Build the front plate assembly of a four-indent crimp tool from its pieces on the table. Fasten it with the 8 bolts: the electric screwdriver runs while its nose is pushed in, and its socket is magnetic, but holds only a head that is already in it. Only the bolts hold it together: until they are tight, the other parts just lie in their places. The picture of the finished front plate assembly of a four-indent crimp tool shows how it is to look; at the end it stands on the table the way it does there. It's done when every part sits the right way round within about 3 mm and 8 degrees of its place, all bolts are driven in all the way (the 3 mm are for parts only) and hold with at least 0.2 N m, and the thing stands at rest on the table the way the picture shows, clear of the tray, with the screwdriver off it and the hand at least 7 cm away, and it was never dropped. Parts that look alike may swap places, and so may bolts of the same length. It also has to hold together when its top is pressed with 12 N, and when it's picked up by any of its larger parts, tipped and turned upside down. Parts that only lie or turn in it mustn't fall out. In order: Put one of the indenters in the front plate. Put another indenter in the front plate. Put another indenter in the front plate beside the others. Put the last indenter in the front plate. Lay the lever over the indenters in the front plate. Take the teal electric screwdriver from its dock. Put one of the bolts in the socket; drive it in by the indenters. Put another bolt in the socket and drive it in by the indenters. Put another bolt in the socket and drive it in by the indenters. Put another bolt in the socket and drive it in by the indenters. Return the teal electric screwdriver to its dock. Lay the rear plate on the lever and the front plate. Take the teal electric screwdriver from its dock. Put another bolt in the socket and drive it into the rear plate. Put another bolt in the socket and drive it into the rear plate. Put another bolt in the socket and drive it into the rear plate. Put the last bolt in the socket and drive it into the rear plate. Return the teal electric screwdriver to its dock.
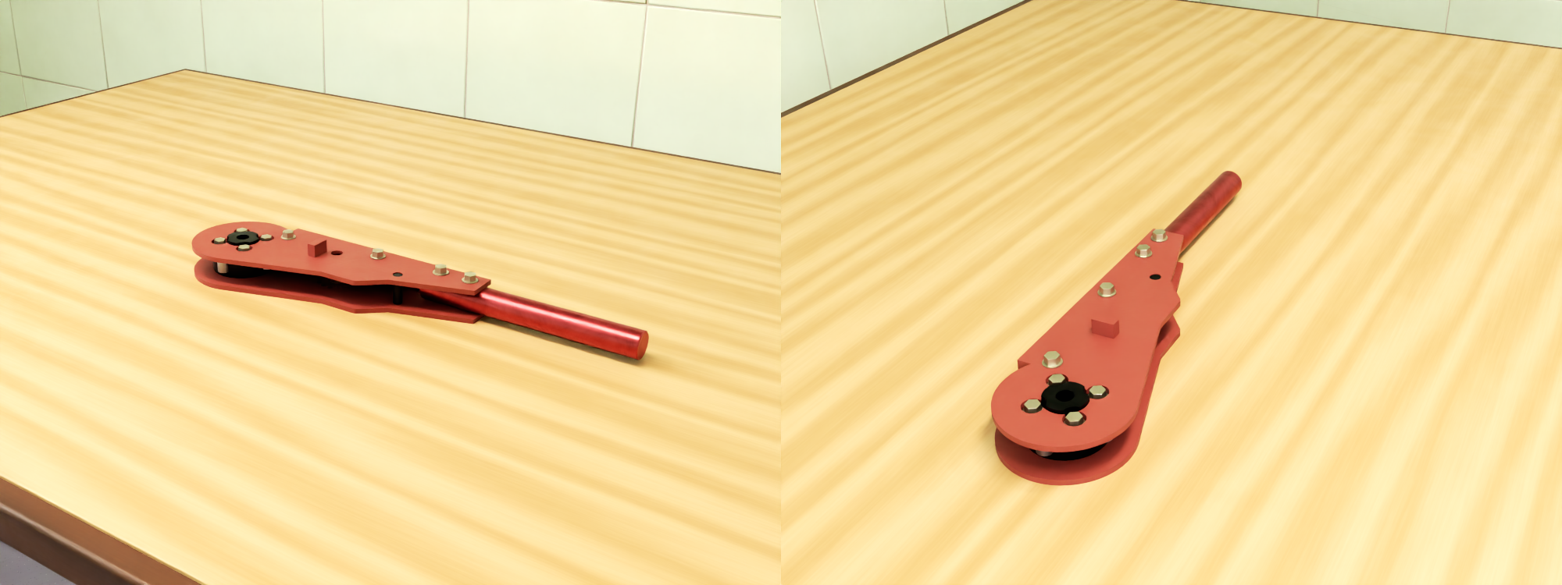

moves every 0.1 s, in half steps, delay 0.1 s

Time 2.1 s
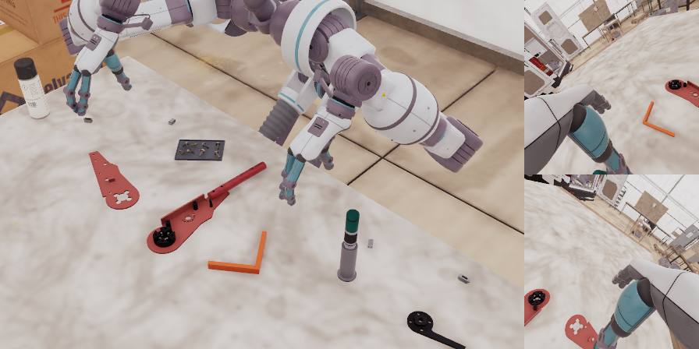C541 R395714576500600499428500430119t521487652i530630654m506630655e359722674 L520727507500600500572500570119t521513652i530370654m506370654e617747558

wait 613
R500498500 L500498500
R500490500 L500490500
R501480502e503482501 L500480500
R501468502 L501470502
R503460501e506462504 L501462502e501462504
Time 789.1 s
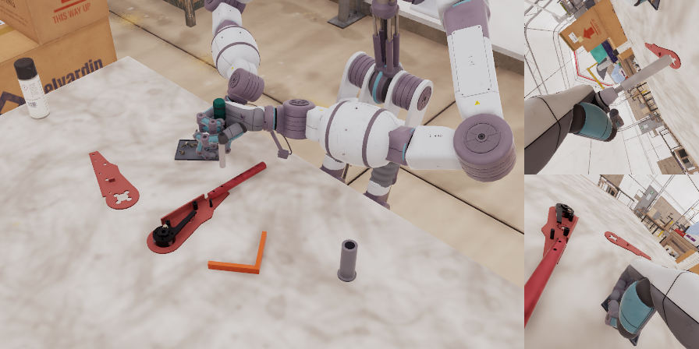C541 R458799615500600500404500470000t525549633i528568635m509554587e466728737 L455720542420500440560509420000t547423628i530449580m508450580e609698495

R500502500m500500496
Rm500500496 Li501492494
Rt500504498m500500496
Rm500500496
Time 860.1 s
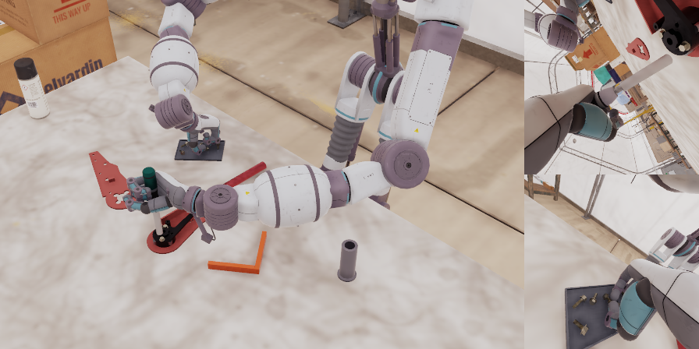C541 R449799623500600501569499572000t524546632i527570634m509556579e435710704 L409747516404497472528505404000t547423628i529448580m507450580e577739531

Rt501503499
R500500500t501503500 Lm500500499
Ri501496498
R500502500
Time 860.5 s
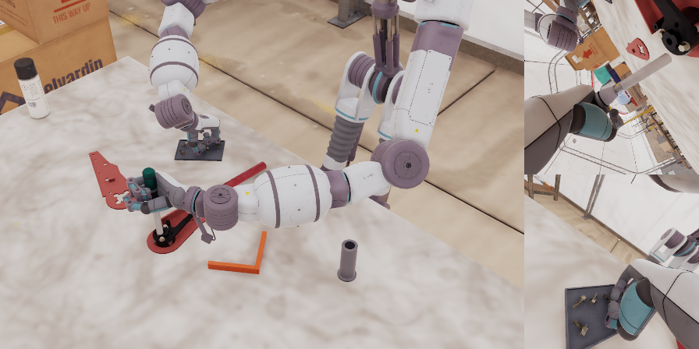C541 R449799623500600501569499572000t524547632i527570634m509556579e435710704 L409747516404497472528505404000t547423628i530448580m508450580e577739531

Ri501495498
hold
R500502500
hold
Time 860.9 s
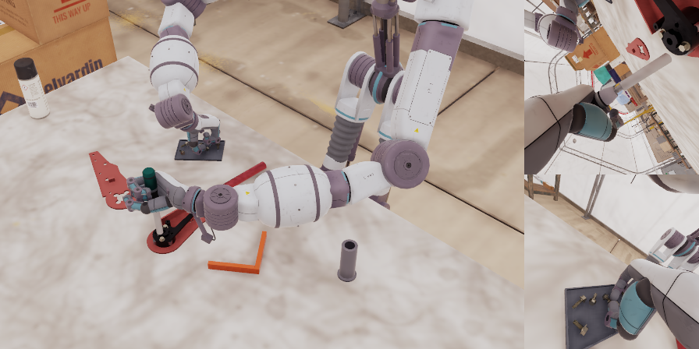C541 R449798623500600501569499572000t525547632i527570635m509556579e435710704 L409747516404497472528505404000t547423628i530448580m508450580e577739531

R498500501
hold
R500502500
Rt500504499 Lm499500499
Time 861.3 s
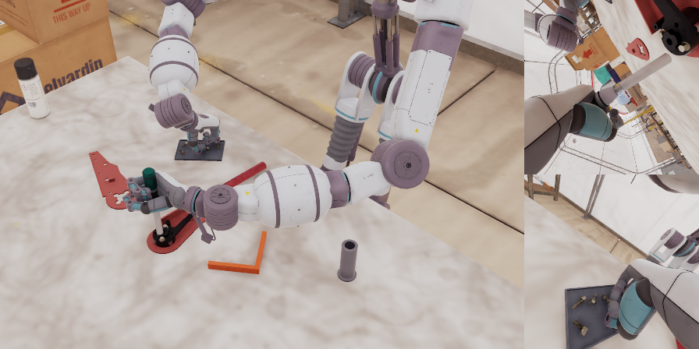C541 R449798624500600501569499572000t525547632i528568634m509556579e435709704 L409747516404497472528505404000t547423628i530448580m508450580e577739531

hold
R500500500
Ri501496498
hold
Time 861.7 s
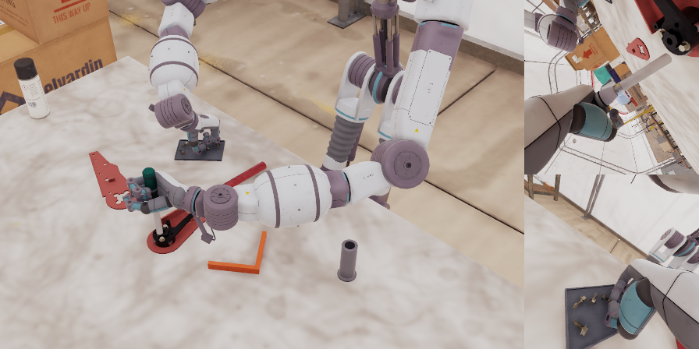C541 R449798623500600501569499572000t524548632i528568634m509556579e435710704 L409747516404497472528505404000t547423628i530448580m507450580e577739531

Li500492494
hold
Lm501499499
Ri500495498
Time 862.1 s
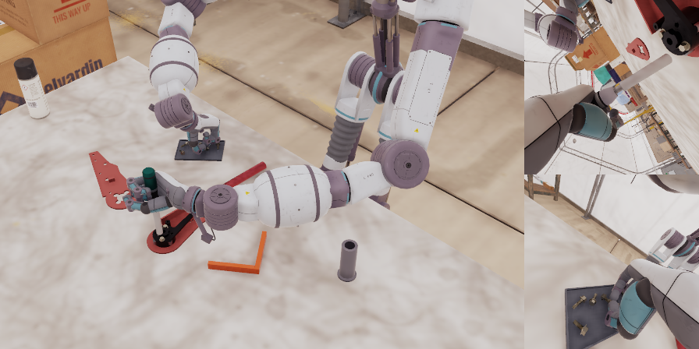C541 R449798623500600501569499572000t524548632i528568634m509556579e435710704 L409747516404497472528505404000t547423628i529448580m507450580e577739531

Re516524509
Ri501496498
R503500501t500501500i500499499
R499492498t501500500i501500500 Li502493494
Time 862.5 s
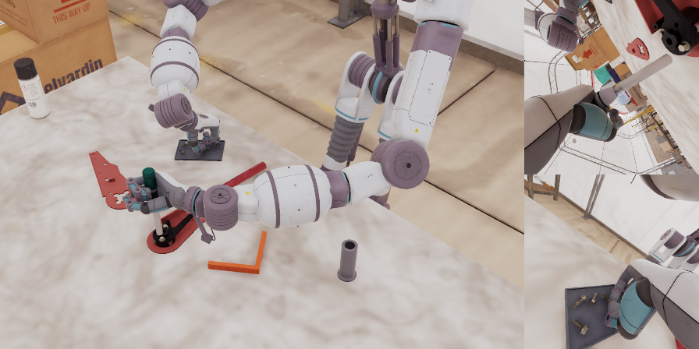C541 R449798623500600501570499572000t524548632i528568635m509556579e437713705 L409747516404498472528505404000t547423628i529448580m508450580e577739531

R501488497t500499500i500501500
R503484497
R505476490t500498500i500502500 Lm500500499
R507468485t500497500i500504500m500499502e488484490
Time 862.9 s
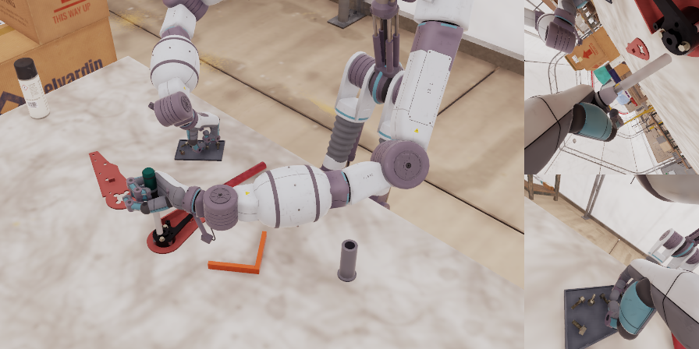C541 R450795623500600501569499572000t524547632i528569635m509556579e436712705 L408747516404497472528505404000t547423628i530448580m508450580e577739531

R508468482t500494500i499506500m500499507e484476487
R505474485498500501500i499505500m500498509
R505486492t500496501m500499509e492486495 Lm499500499
Ri499502501m500500507
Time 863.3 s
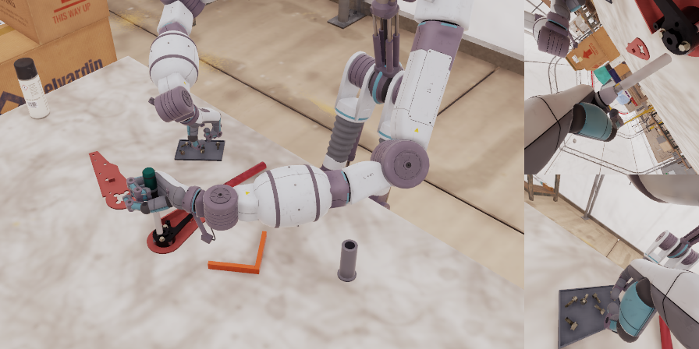C541 R451790620500600500569500572002t524542632i527574635m509554585e434708703 L409747516404497472528505404000t547423628i530448580m508450580e577739531

R500498500
hold
Rm500500501
hold
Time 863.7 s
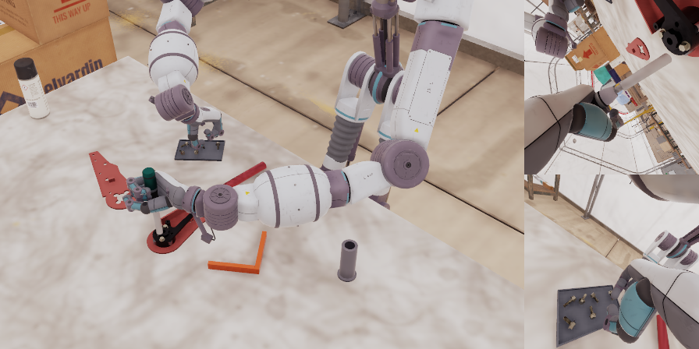C541 R451789619500600500569500572005t524540633i526576636m509554592e434707703 L408747516404497472528505404000t547423628i530448580m507450580e577739531

Li500493494
hold
hold
Lm501500499
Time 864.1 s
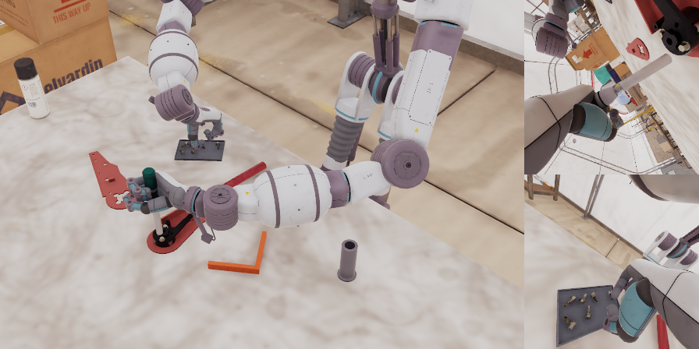C541 R451789619500600500569500572005t524540633i526576636m509554592e434707703 L409747516404497472528505404000t547423628i529448580m507450580e577739531

hold
hold
hold
Li501493494
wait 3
Li502493494m500499499
hold
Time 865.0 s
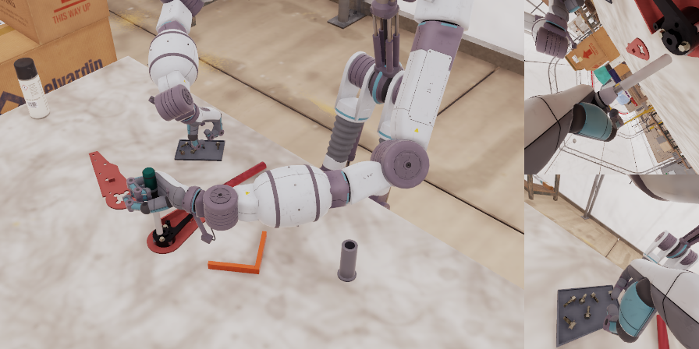C541 R451789619500600500569500572005t524540633i526576636m509554592e434707703 L409747516404497472528505404000t547423628i530448580m508450580e577739531

hold
hold
Lm499499499
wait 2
Li500493494
Lm500500499
hold
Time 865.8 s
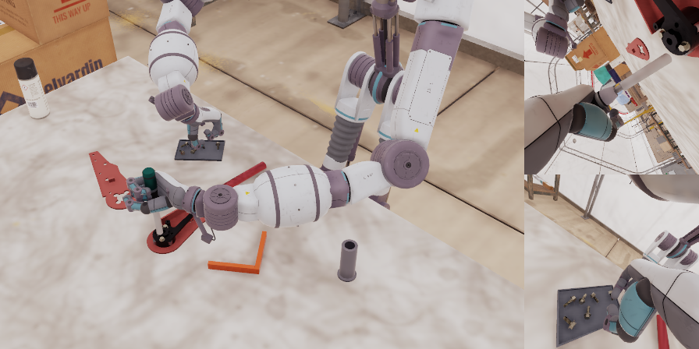C541 R451789619500600500569500572005t524540633i526576636m509554592e434707703 L409747516404497472528505404000t547423628i530448580m507450580e577739531

hold
hold
hold
hold
hold
Lm501500499
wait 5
Li502493494
hold
Lm499499499
hold
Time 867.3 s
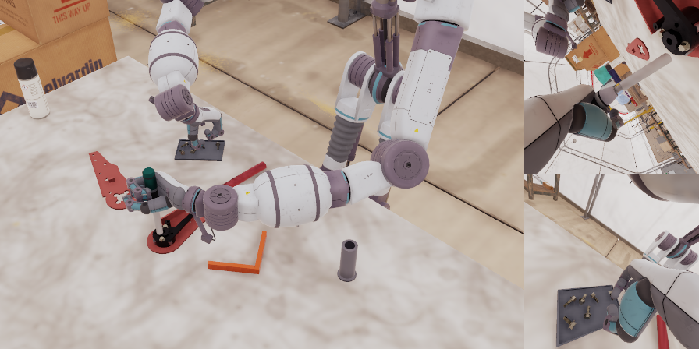C541 R451789619500600500569500572005t524540633i526576636m509554592e434707703 L409747516404497472528505404000t548423628i530448580m507450580e577739531

hold
hold
Li500493494
hold
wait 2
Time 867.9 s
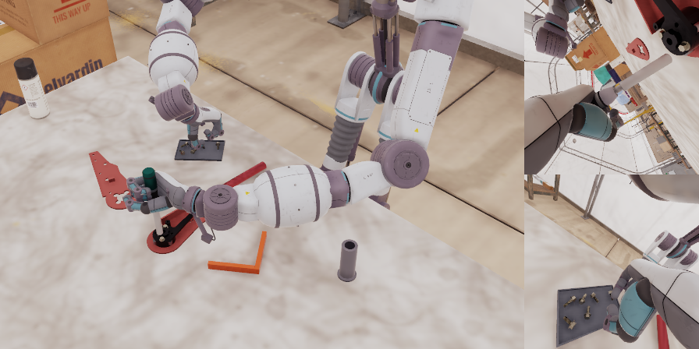C541 R451789619500600500569500572005t524540633i526576636m509554592e434707703 L409747516404497472528505404000t547423628i530448580m508450580e577739531

hold
Lm501500499
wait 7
Lm499500499
Li502493494
hold
hold
hold
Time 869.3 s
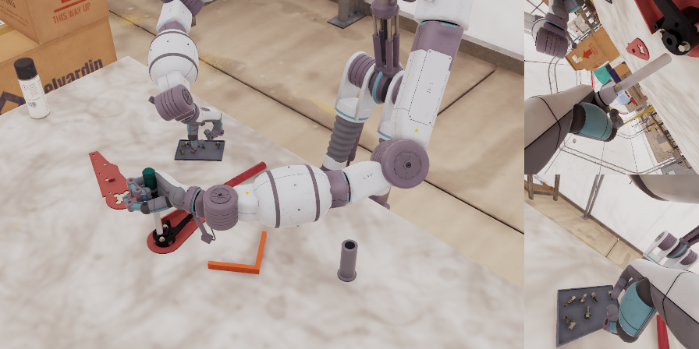C541 R451789619500600500569500572005t524540633i526576636m509554592e434707703 L409747516404497472528505404000t548423628i530449580m507450580e577739531

hold
hold
Li500493494
Lm501499500
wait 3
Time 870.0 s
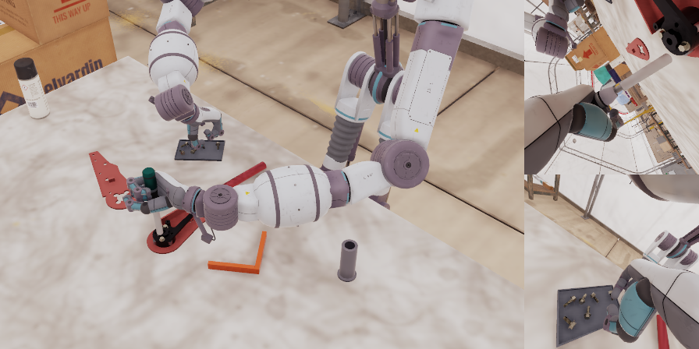C541 R451789619500600500569500572005t524540633i526576636m509554592e434707703 L409747516404497472528505404000t547423628i530448580m508450580e577739531

Lm500500499
hold
hold
hold
Lm499500499
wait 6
Lm501500499
Li502493494
hold
hold
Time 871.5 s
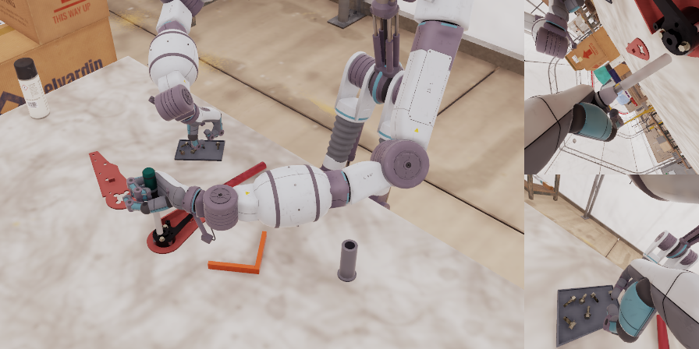C541 R451789619500600500569500572005t524540633i526576636m509554592e434707703 L409747516404497472528505404000t547423628i530448580m508450580e577739531

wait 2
Li500493494
hold
Lm499499499
hold
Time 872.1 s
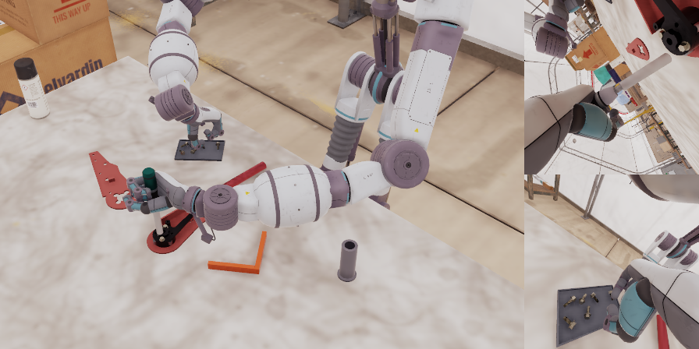C541 R451789619500600500569500572005t524540633i526576636m509554592e434707703 L409747516404497472528505404000t547423628i530448580m508450580e577739531

hold
hold
hold
hold
hold
hold
Lm501500499
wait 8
Lm499499499
hold
Li502493494
hold
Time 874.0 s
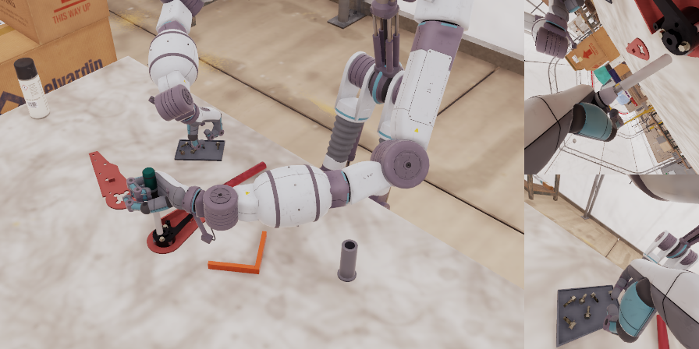C541 R451789619500600500569500572005t524540633i526576636m509554592e434707703 L409747516404497472528505404000t547423628i530448580m507450580e577739531

Lm500500499
hold
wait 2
Li500492494
hold
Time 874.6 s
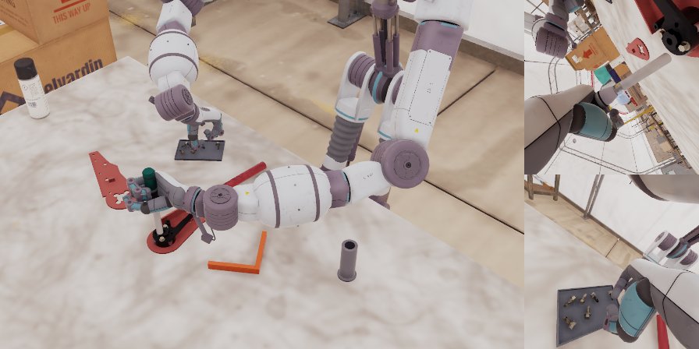C541 R451789619500600500569500572005t524540633i526576636m509554592e434707703 L409747516404497472528505404000t548423628i530448580m507450580e577739531

Lm501499499
hold
hold
hold
Lm500500499
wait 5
Lm499500499
hold
hold
Li502493494
hold
hold
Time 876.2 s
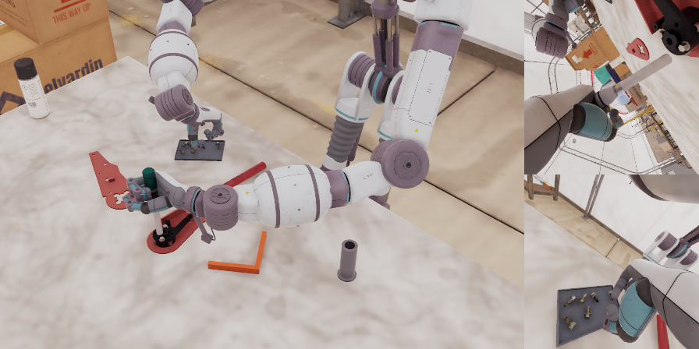C541 R451789619500600500569500572005t524540633i526576636m509554592e434707703 L409747516404497472528505404000t547423628i530448580m507450580e577739531

hold
hold
R500492500 Lm501499499
R500478500500502500500
R496474500500512500500 L500498500i500493494
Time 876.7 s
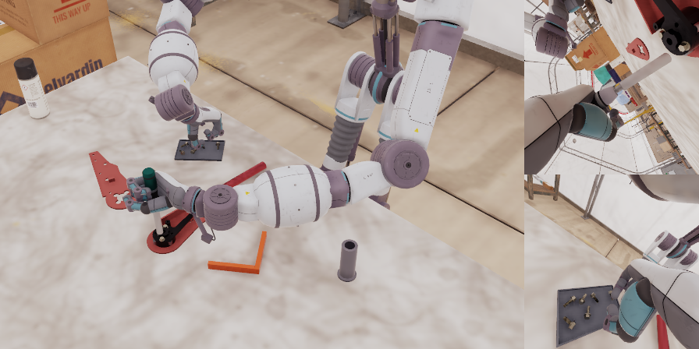C541 R451788619500600500570500572005t524540633i526576636m509554592e433707703 L409747516404497472528505404000t548423628i531448580m508450580e577739531

R491482499500526500500
R487494499499536498500
R485500499499540498500
R482500498500540500500
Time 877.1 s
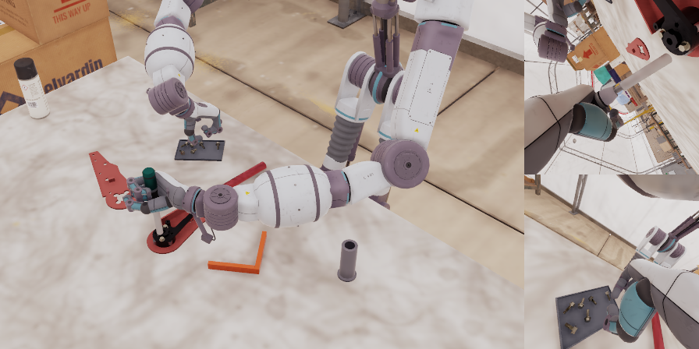C541 R449785619500600500582500557005t524540633i526576636m509554592e434705707 L409747516404497472528505404000t547423628i530448580m508450580e577739531

R485500499500540500500
R486498497500540500500
R487500499500540500500
R485500499497540499500 Lm499500499
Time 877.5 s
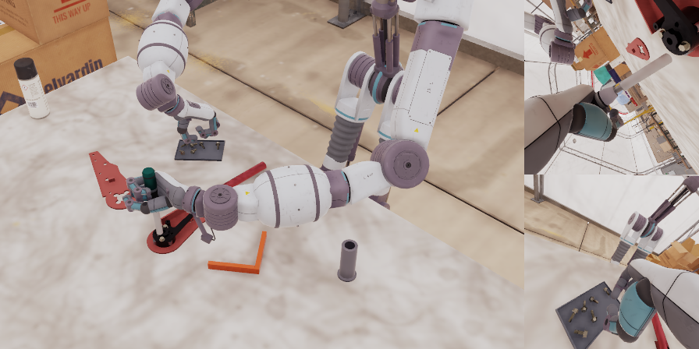C541 R446785619500600501594500535005t524540633i526576636m509554592e434705710 L408747516404497472528505404000t547423628i530448580m508450580e577739531

R485500499497540499500
R485500499498540501500
R485500499500538500500
R482500498498538501500
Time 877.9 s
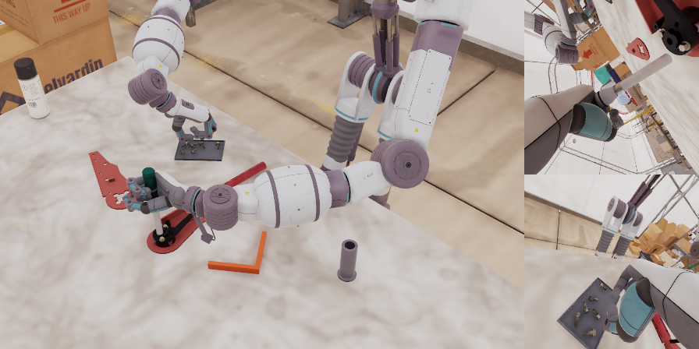C541 R443785618500600501600500507005t524540633i526576636m509554592e435703716 L408747516404497472528505404000t547423628i530448580m507450580e577739531

R482502498498540501500
R485502499498540501500
R487498499497540499500 Lm501500500
R487500501499540498500
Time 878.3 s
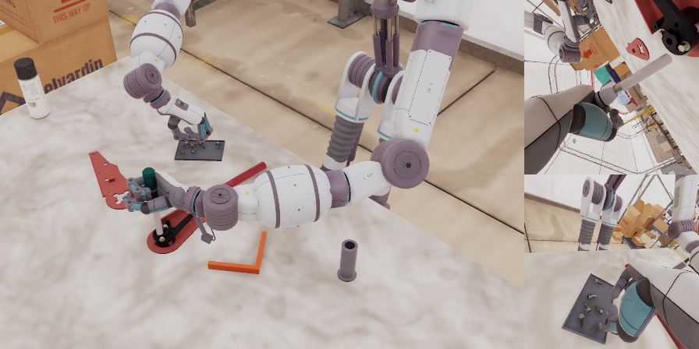C541 R440785618500600501598500479005t524540633i526576636m509554592e437702722 L409747516404497472528505404000t547423628i530448580m507450580e577739531

R483504500500538500500
R489514500498528501500
R496522500498516501500 Li502493494
R500520500
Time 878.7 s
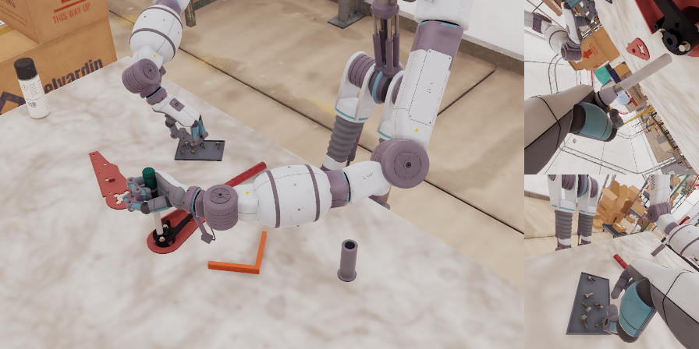C541 R437786618501600501589500455005t524540633i526576636m509554592e438700727 L409747516404497472528505404000t547423628i530448580m508450581e577739531

Lm500499499
hold
R501500502
Li500493494
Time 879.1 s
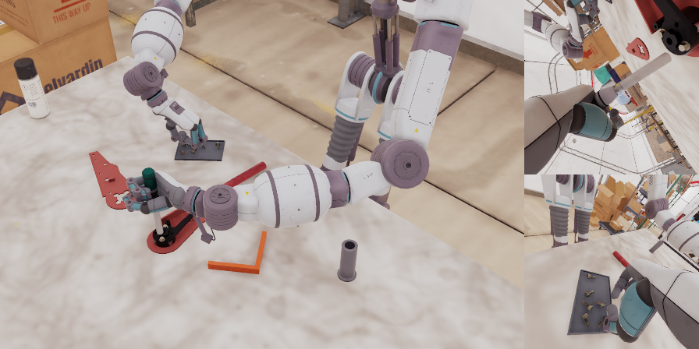C541 R437789617501600500588500453005t524540633i526576636m509554592e439701728 L408747516404497472528505404000t548423628i531448580m508450580e577739531

hold
Lm499500499
hold
hold
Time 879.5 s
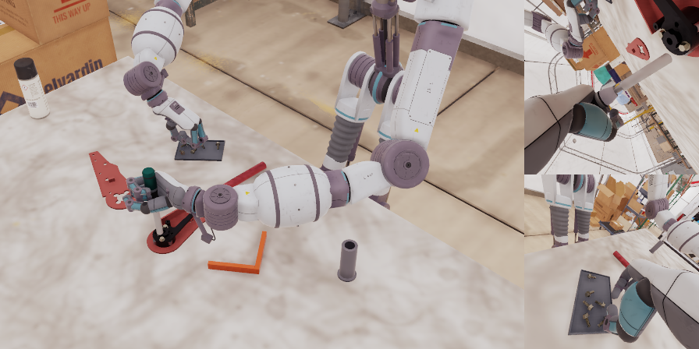C541 R437789618500600500588500453005t524540633i526576636m509554592e439701728 L409747516404497472528505404000t547423628i530448580m508450580e577739531

hold
hold
hold
hold
hold
Lm501500498
hold
hold
Lm500499499
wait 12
Li502493494
hold
hold
Lm500499500
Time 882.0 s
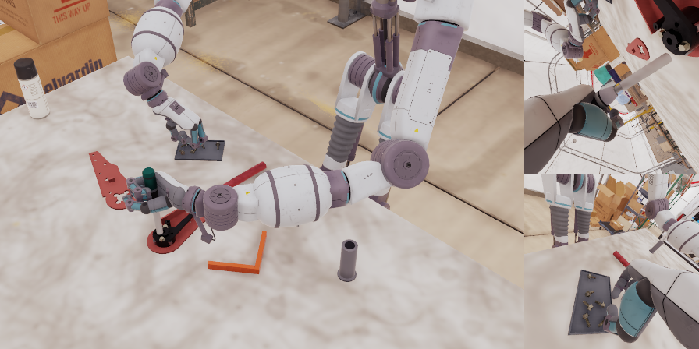C541 R437789618500600500588500453005t524540633i526576636m509554592e439701728 L409747516404497472528505404000t548423628i531448580m508450580e577739531

hold
Li500493494
Lm500500499
hold
hold
